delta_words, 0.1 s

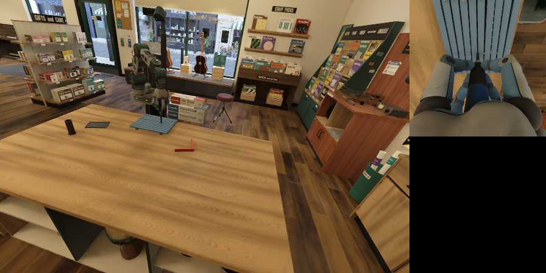R -293 529 1265, -1 100 2, 85 0 53, 25, tips 0 -23 156, 23 0 155, 0 22 156, -21 0 156. Base. Camera 695, 5 51 86, 99 -10 0

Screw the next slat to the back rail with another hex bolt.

R down 1 close 15t499516492i475497485m493477487r528497483
